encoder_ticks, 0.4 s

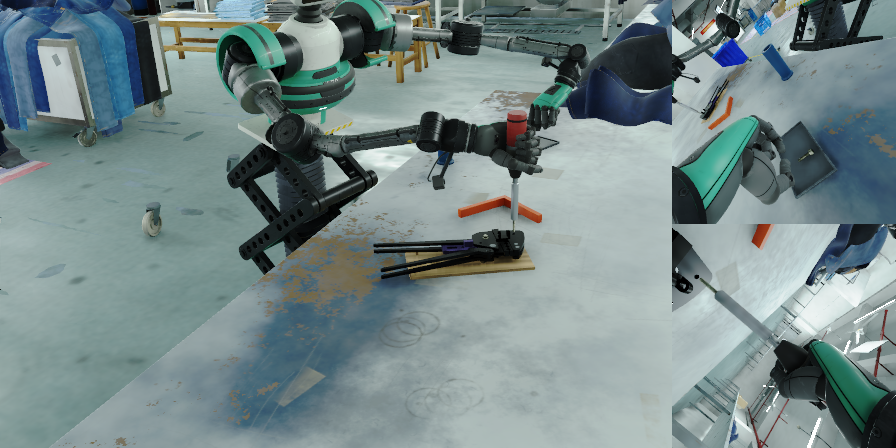R joints 73 17 -36 54 78 -30 -133, 841 -123 206, 99 -4 -10, 2 98 -18, 0, tips 37 65 102, 19 34 73, 6 33 73, -9 28 70, -21 27 69. L joints 82 60 -73 50 118 -100 -114, 507 443 41, -1 -3 -100, 25 97 -3, 2, tips 17 -34 106, 19 -60 108, 6 -43 74, -10 -40 66, -21 -39 60. Torso joints 177. Base. Camera 1503 -1265 720, -67 61 -43, 70 71 -9
2874,2241,1643,2660,2935,1712,538,0,37,65,102,19,34,73,6,33,73,-9,28,70,-21,27,69,2978,2728,1221,2622,3390,915,752,2,17,-34,106,19,-60,108,6,-43,74,-10,-40,66,-21,-39,60,177,0,0,2048

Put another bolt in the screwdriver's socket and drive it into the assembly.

2871,2239,1644,2655,2939,1712,533,0,34,73,96,22,44,53,5,43,55,-10,40,51,-22,40,48,2977,2729,1221,2624,3390,916,753,2,17,-34,106,18,-60,108,6,-43,74,-10,-41,65,-21,-39,60,177,0,0,2048
